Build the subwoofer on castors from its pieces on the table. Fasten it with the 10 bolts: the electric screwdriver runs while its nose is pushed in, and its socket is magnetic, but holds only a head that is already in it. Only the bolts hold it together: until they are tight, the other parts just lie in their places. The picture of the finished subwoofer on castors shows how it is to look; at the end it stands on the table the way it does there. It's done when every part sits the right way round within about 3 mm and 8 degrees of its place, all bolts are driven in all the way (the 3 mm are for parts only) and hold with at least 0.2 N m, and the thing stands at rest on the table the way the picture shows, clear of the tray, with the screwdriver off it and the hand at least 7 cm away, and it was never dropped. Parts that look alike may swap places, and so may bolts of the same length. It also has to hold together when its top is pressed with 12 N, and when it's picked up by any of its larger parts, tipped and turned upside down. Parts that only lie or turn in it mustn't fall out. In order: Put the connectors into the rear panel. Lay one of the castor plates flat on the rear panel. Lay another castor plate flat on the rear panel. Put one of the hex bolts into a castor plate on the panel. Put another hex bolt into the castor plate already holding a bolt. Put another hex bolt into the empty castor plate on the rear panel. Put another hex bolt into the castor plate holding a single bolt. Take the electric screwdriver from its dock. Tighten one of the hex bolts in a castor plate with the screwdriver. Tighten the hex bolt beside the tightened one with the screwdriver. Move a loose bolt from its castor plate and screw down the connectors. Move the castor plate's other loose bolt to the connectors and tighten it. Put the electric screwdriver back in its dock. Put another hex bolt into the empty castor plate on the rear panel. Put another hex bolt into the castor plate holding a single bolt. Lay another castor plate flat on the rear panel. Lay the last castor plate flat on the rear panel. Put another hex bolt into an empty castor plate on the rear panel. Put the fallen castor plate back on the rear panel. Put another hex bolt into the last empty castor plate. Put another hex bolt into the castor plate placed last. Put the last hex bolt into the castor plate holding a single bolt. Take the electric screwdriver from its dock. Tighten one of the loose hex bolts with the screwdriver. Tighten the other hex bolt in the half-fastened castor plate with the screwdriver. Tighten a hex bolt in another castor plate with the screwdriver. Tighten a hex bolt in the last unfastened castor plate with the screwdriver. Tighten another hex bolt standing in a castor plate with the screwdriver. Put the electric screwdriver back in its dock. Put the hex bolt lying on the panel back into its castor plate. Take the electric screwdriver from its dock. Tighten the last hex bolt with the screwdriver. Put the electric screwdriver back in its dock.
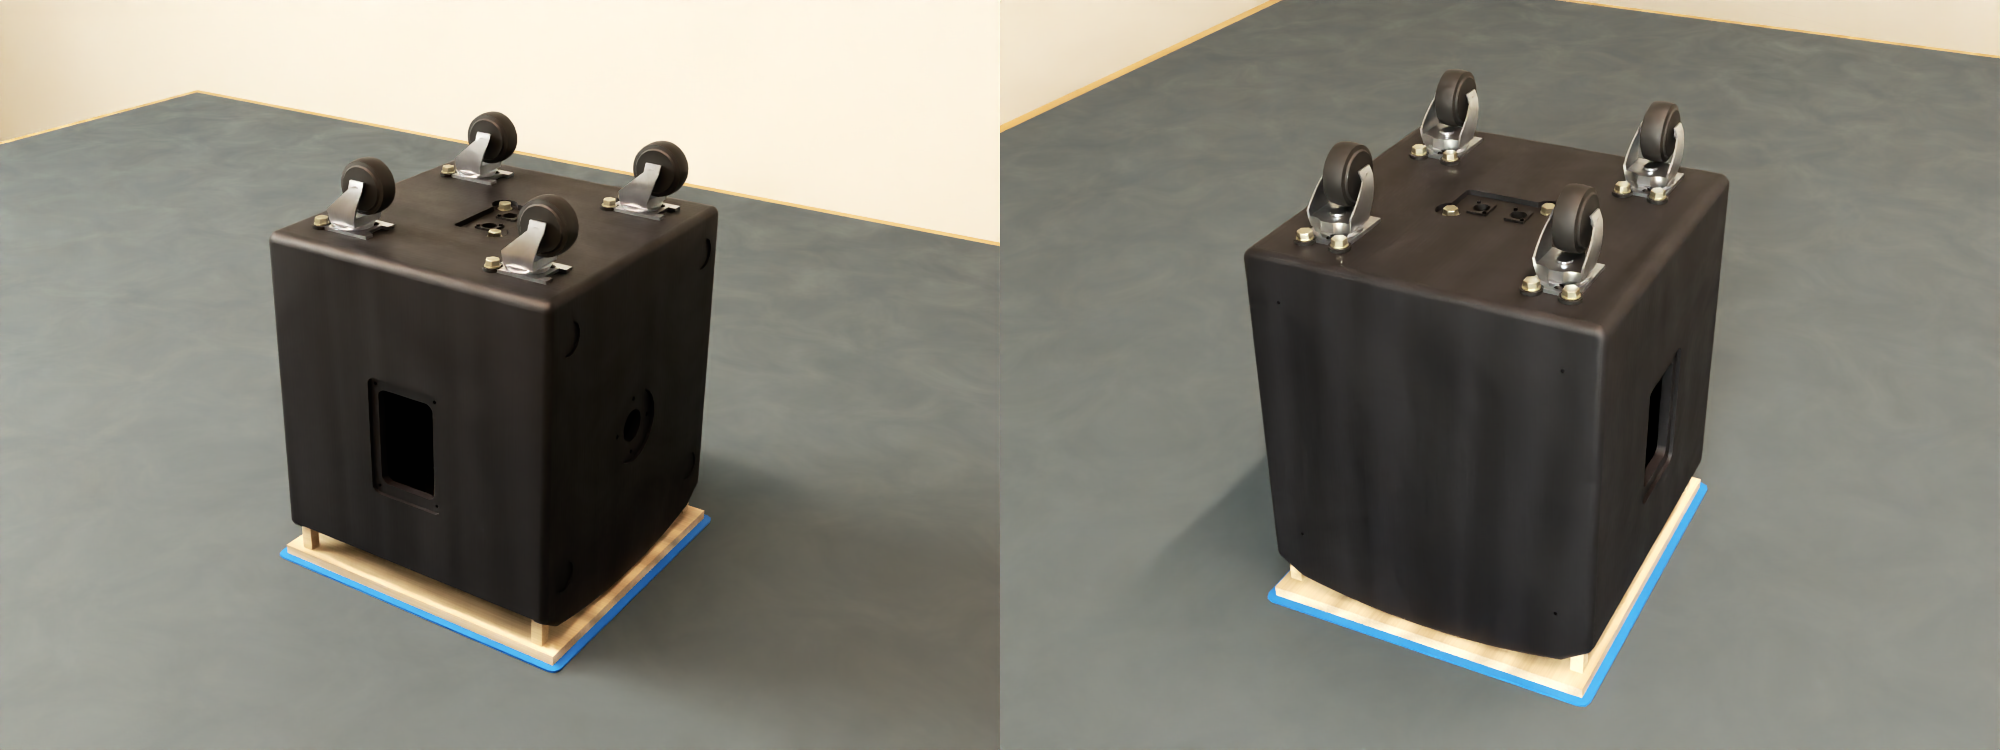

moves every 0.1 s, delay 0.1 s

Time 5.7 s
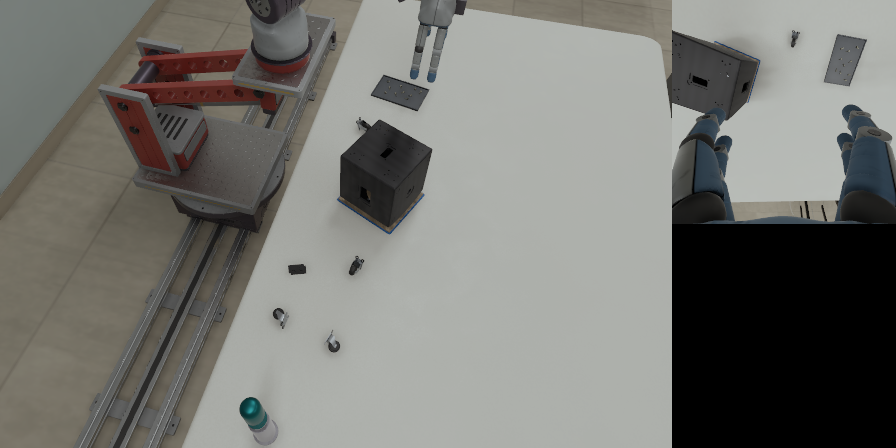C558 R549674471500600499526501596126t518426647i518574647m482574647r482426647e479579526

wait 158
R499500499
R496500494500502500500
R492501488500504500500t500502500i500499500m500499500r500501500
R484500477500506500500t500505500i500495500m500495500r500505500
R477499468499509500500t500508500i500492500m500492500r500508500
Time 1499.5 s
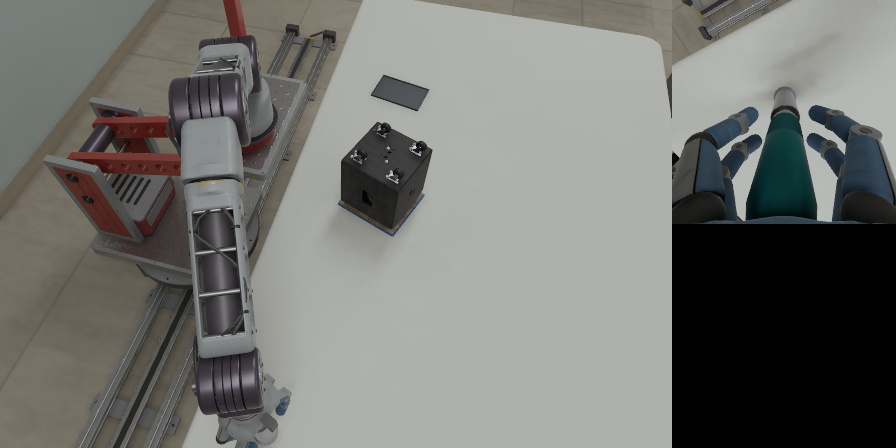C558 R467720289500600500558500581056t518464647i518536646m482535647r482464647e453629378

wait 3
Rt500501500i500499500m500499500r500501500
Rt500504500i500496500m500495500r500505500
Rt500508500i500492500m500492500r500508500
Rt500510500i500490500m500489500r500511500
Rt500511500i500489500m500489500r500511500
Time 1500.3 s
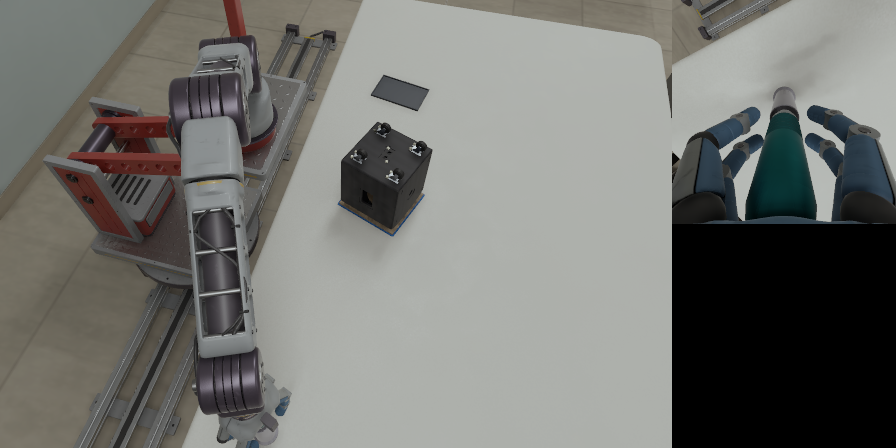C558 R467720289500600500558500581049t518468647i518533647m482532647r482468647e453629378

Rt500511500i500488500m500488500r500512500
Rt500511500i500488500m500488500r500512500
Rt500506500i500494500m500498499r500502499
Rt500508497i500489496m500488496r500511496
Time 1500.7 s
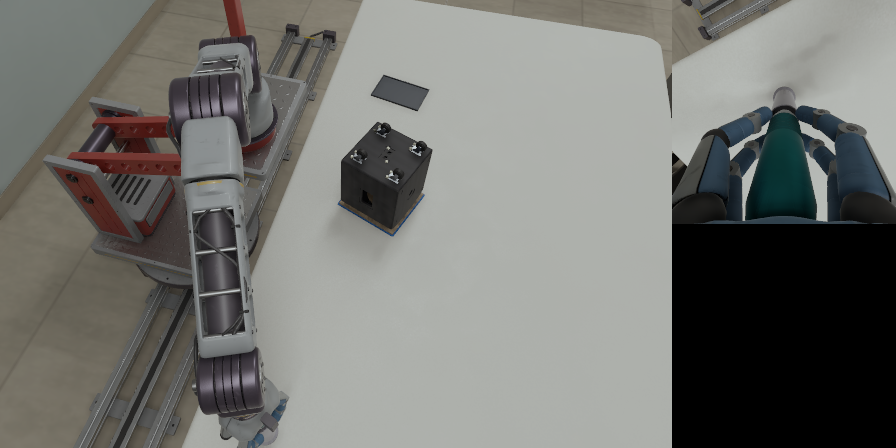C558 R467720289500600500558500581022t518481647i518520647m482519647r482481647e453629378

Rt500516492i500477489m500478489r500522489
Rt500523488i500467482m500468483r500532483
R500500500m500477487r500523487
Rt500523489i500468483m500478488r500521489
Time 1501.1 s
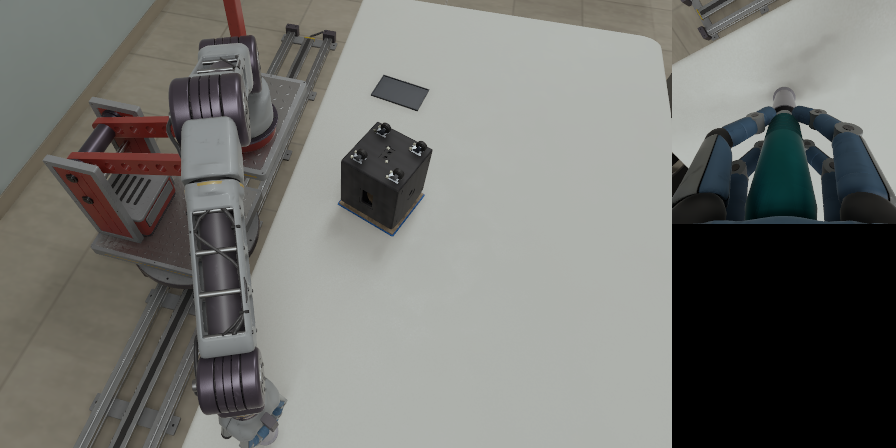C558 R467720289500600500558500581016t519485646i518517646m482506642r482495642e453629378

hold
hold
Rr500521488
hold
Rt499522489
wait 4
Ri501468483
Ri501468483
Ri501468483
Ri501468483
Ri501468483
Ri501468483
Ri501468483
Ri501468483
Ri501468483
R500497500i501468483
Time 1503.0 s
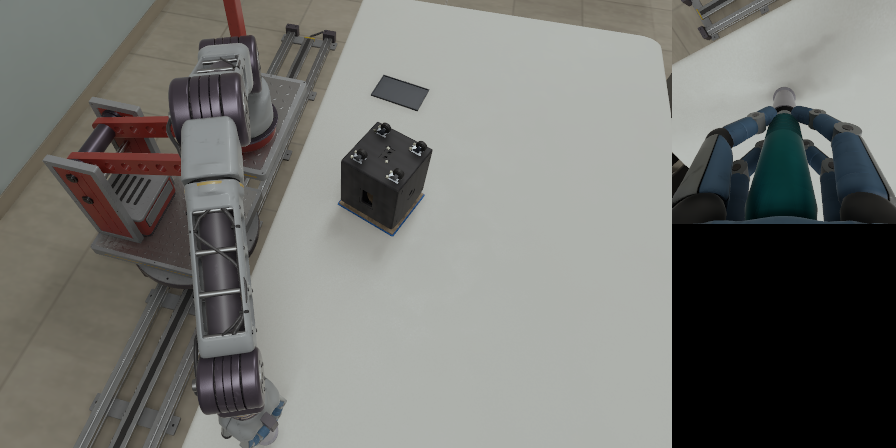C558 R467720289500600500558500581015t519485646i518516646m482506643r482495642e453629378

R499494500i501468483
R499487501i501468483
R500479501i501468483
R501474501i501468483
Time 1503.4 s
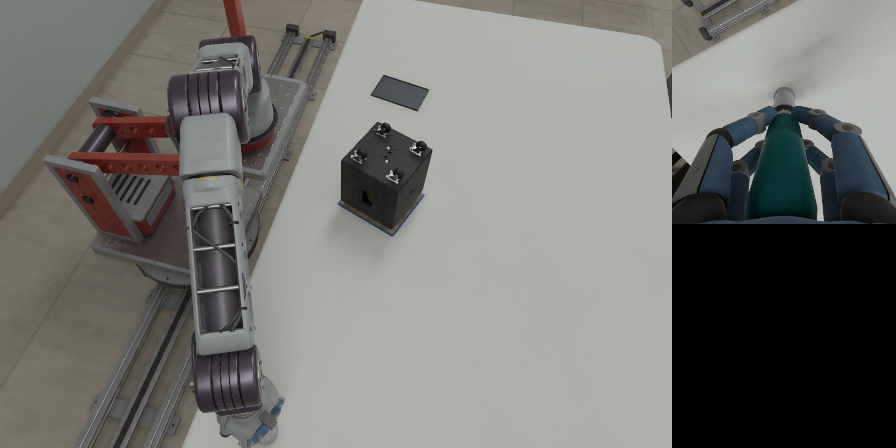C558 R467717289500600500558500581015t519485646i518516646m482506643r482495642e453628379

R501472501i501468483
R500471501i501468483
R500470501i501468483
R501471500i501468483
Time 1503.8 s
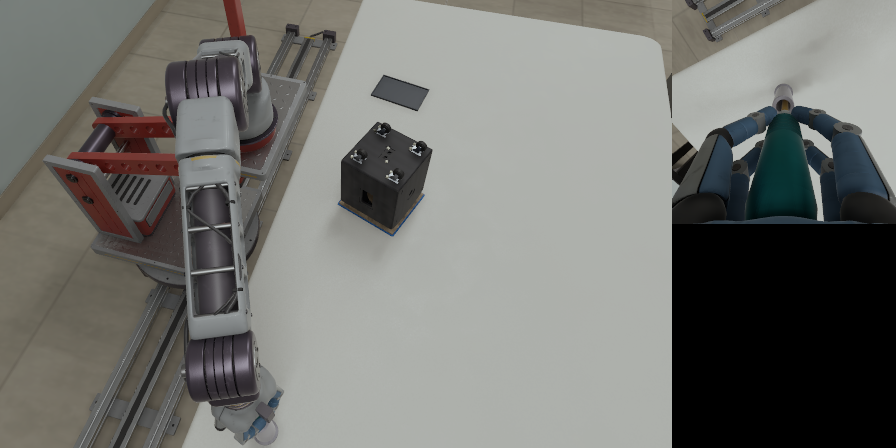C558 R467705290500600500558500581015t519485646i518516646m482506643r482495642e453624381

R501472500i501468483
R501472502i502468483
R501473506i502468483
R503477515i502468483
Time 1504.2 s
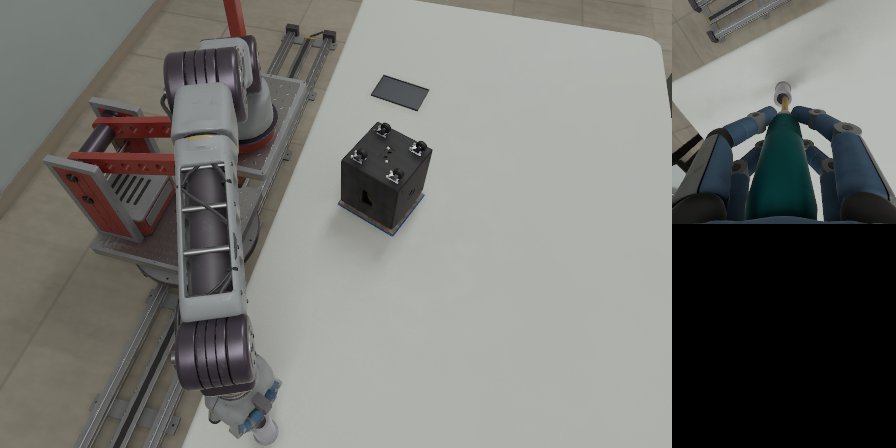C558 R467694290500600500558500581015t519485646i518516646m482506643r482495642e453622383

R506482525i502468483
R510485535i502468483
R513488543i502468483
R516490548i502468483
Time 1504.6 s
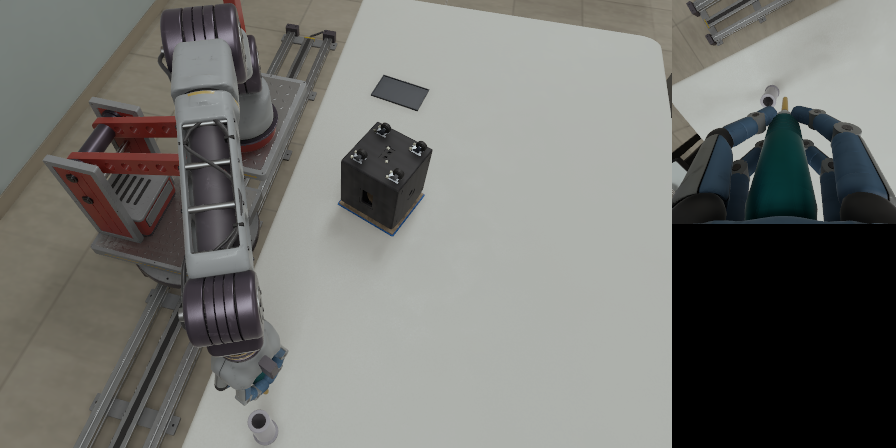C558 R470687302500600500558500581015t519485646i518516646m482505643r482495642e453611392

R517491549501500501500i502468483
R517490549i502468483
R516489549i502468483
R515489549i502468483
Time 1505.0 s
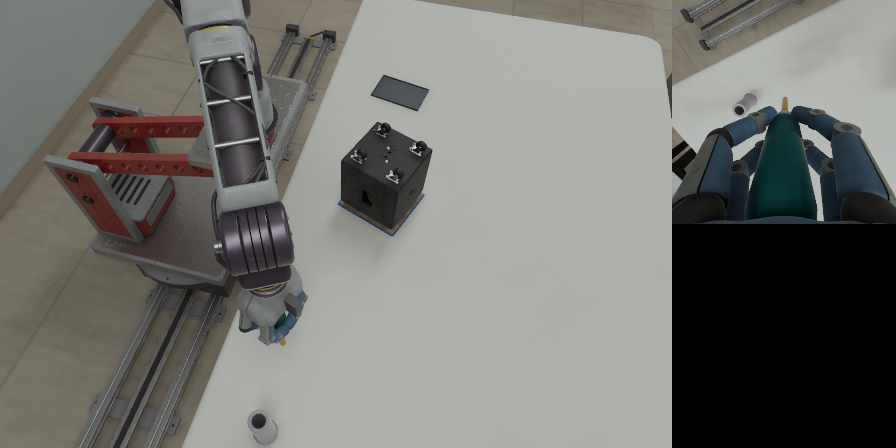C558 R477683323499600500558501581015t519485646i518516646m482505643r482495642e455597408

R515491548i502468483
R516492548i502469483
R518492549i502469483
R519492549i502469483
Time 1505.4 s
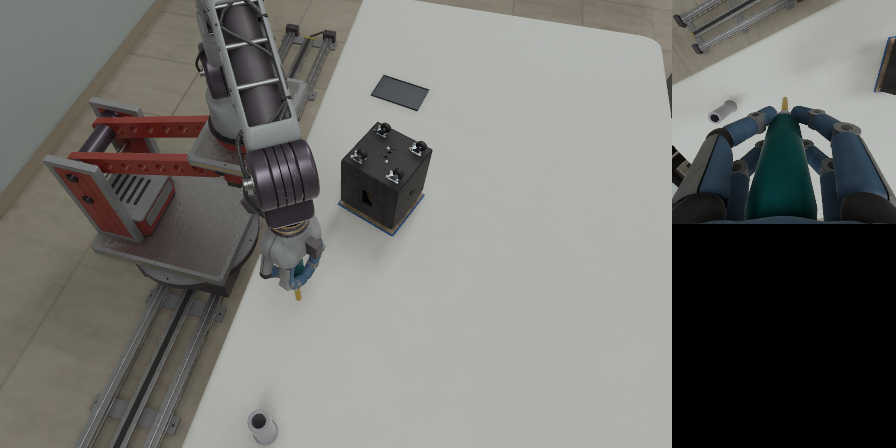C558 R483680343499600500558501581014t519485646i518516646m482505643r482495642e454587425

R519492549i502469483
R519492549i502469483
R518491549i502469483
R517491550501500501500i502469483
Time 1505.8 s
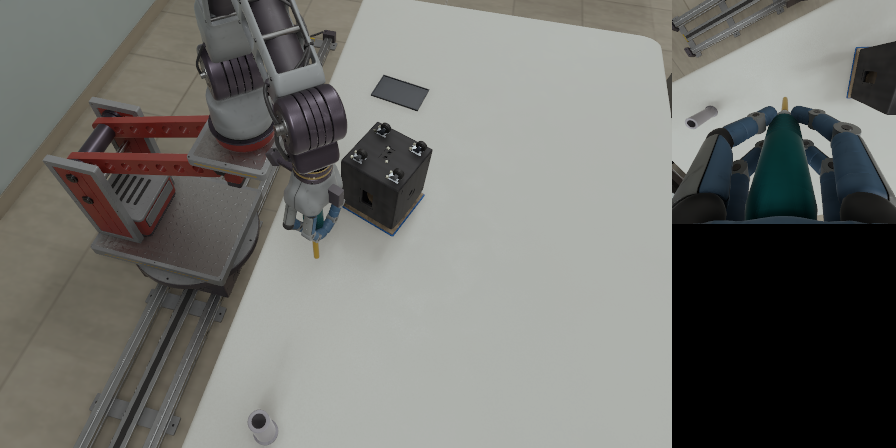C558 R491677364499600500558501581014t519485646i518516646m482505643r482495642e453581441

R516490551i502469483
R515490551i503469483
R514490551i503469483
R515491550i503469483
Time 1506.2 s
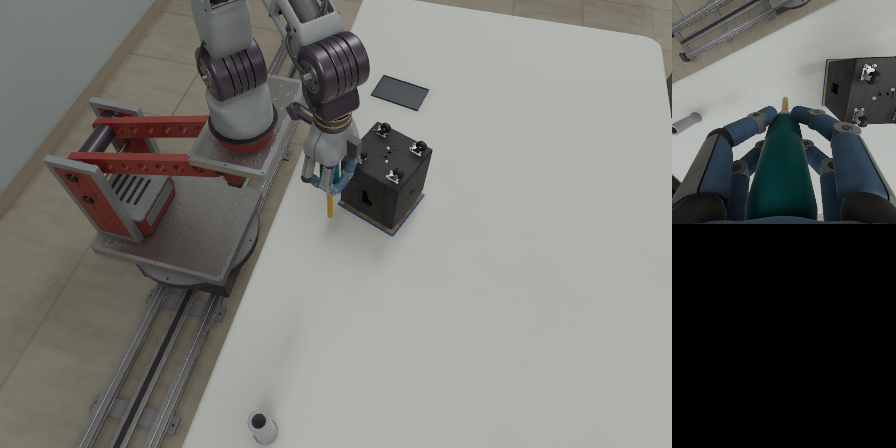C558 R498674385498600500558501581014t519486646i518516646m482505643r482495642e449577455

R515492549i503469483
R515492547i503469483
R515490546i503469483
R515490544i503469483
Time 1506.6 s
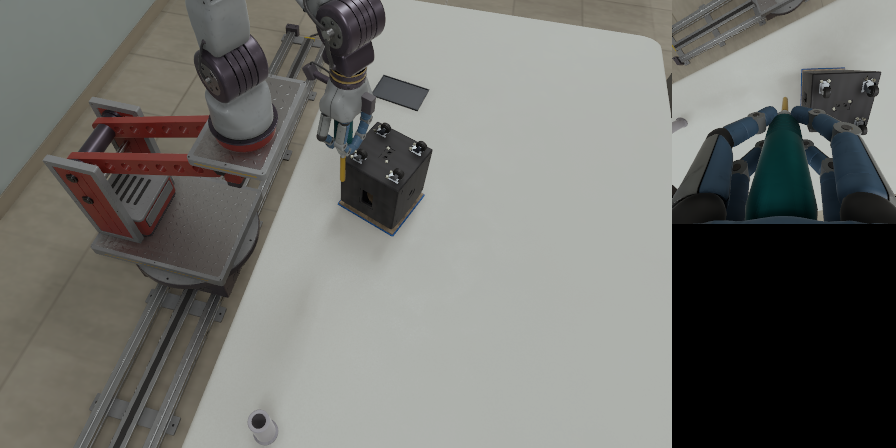C558 R503671405498600500558501581014t519486646i518515646m482505643r482495642e442576467

R514492542i503469483
R511494533502500500500i503469483
R507495521i503469483
R504497510501500500500i503469483
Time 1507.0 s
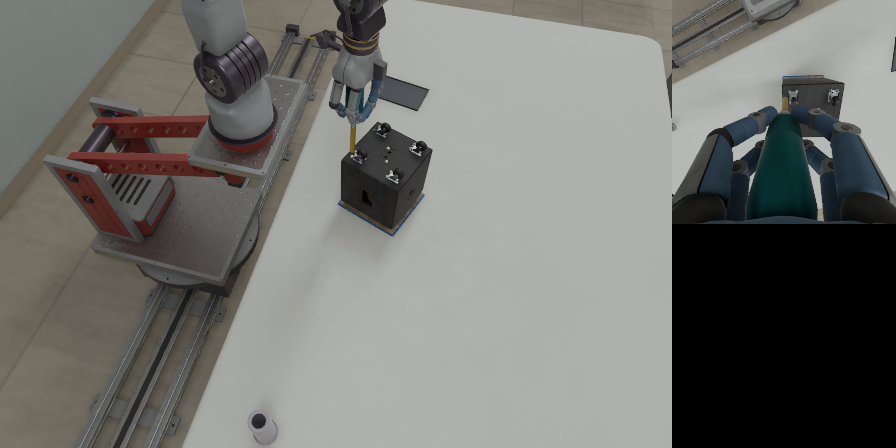C558 R508668421498600501558501581014t519486646i518515646m482505643r482495642e436576472

Ri503469483
Ri503469483
Ri503469483
Ri503469483
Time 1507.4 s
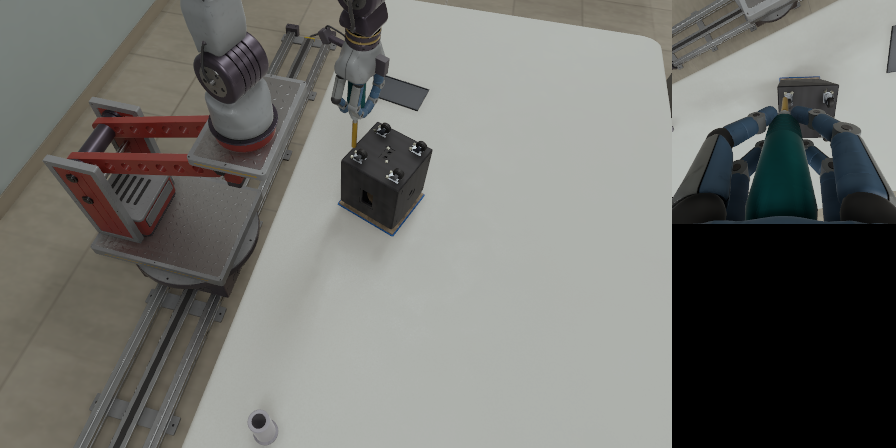C558 R509668423498600501558500581014t519486646i518515646m482505643r482495642e435576472

Ri503469483
Ri503469483
Ri503469483
Ri504469483
Ri504469483
Ri504469483
Ri504469483
Ri504469483
Ri504469483
Rt499521490i504469483
R500500501t499522489
R499504502499500500500
R498508503498500499500
R498510504498500499500
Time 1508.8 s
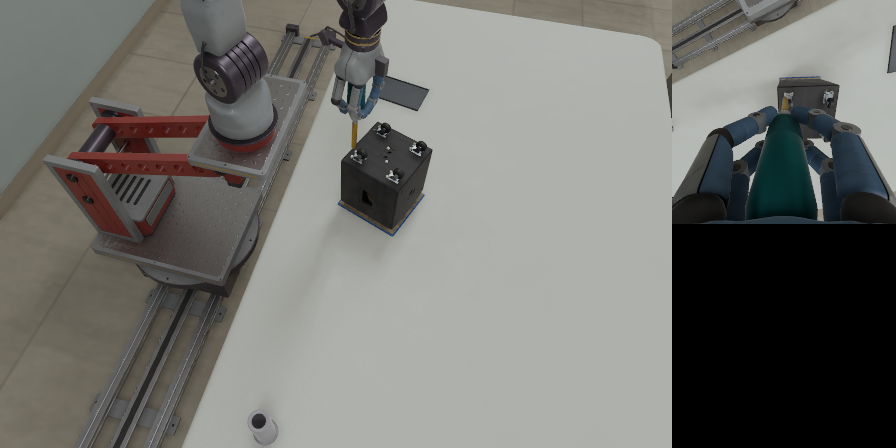C558 R509669423498600500558501581014t519486646i518515646m482505643r482495642e435576472

R498510505498500500500
R498510503
R499508501
R500507500
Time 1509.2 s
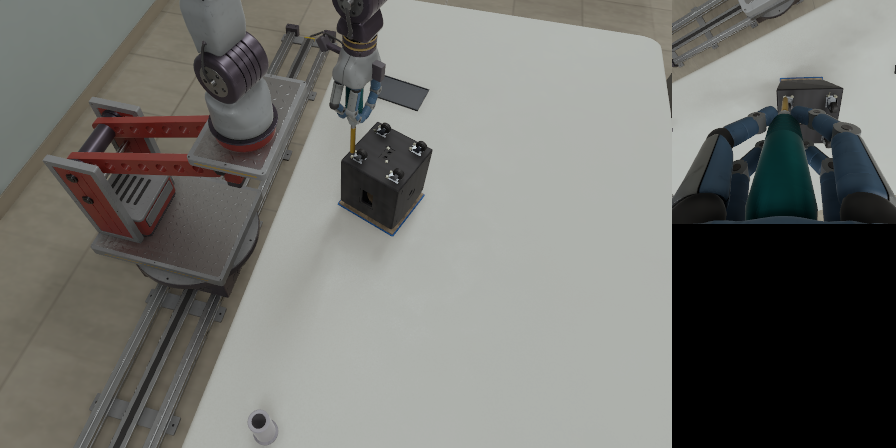C558 R508674425499600498558503581014t519486646i518515646m482505643r482495642e434576472

R500505500
hold
hold
hold
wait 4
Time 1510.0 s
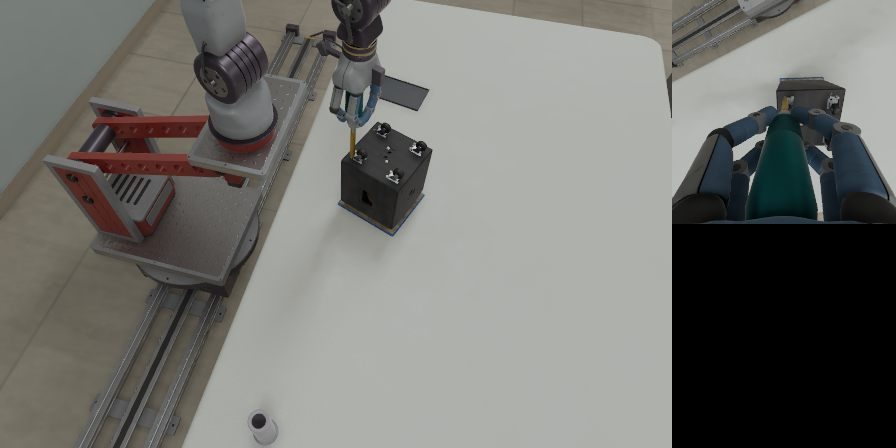C558 R508676425499600498558502581014t519486646i518515646m482505643r482495642e435576472

hold
R499500500
R499502501
R499502501
R499501500
hold
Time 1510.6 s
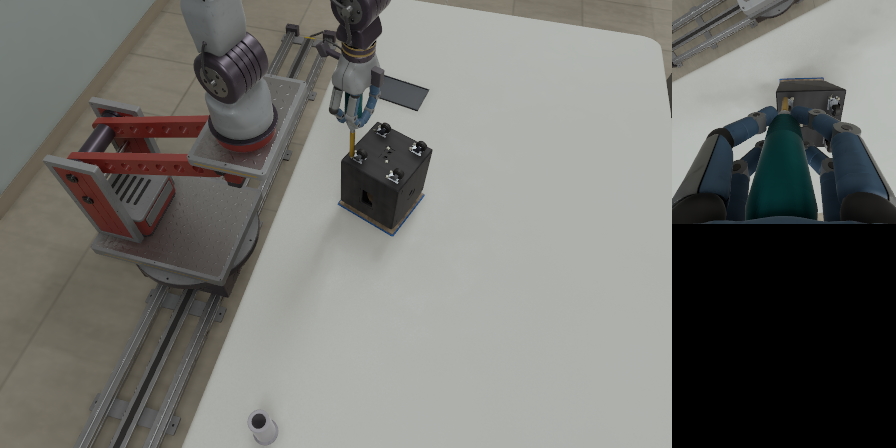C558 R508677425499600498558503581014t519486646i518515646m482505643r482495642e435576472

R499500501
hold
R499500500
hold
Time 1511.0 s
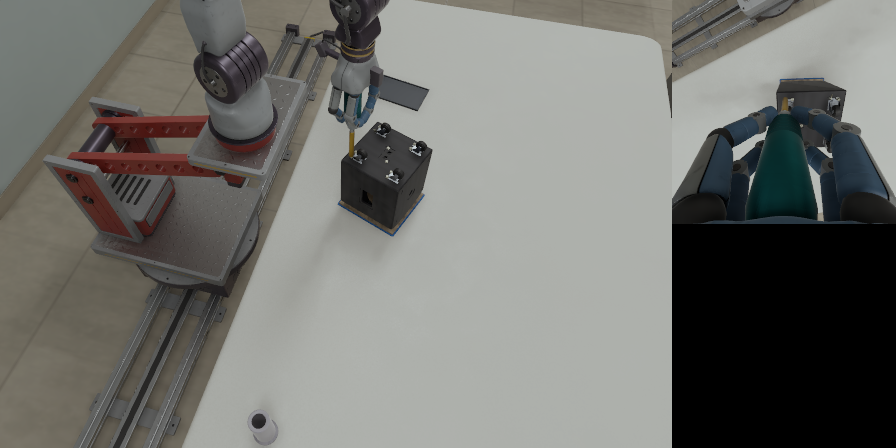C558 R507677425499600498558503581014t519486646i518515646m482505643r482495642e435576472

R500500499
R501500499
R502500499
R502500500
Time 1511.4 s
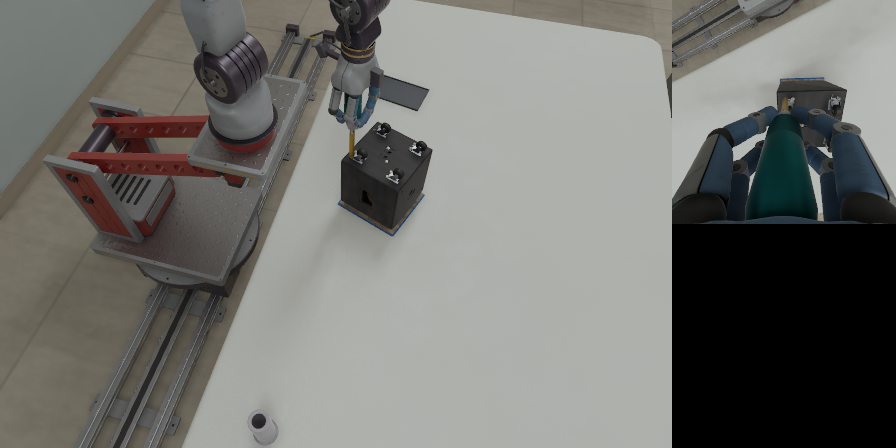C558 R508677424499600498558502581013t519486646i518515646m482505643r482495642e435576472

R502500501
R501500502
R500500502500500499500
R499499502
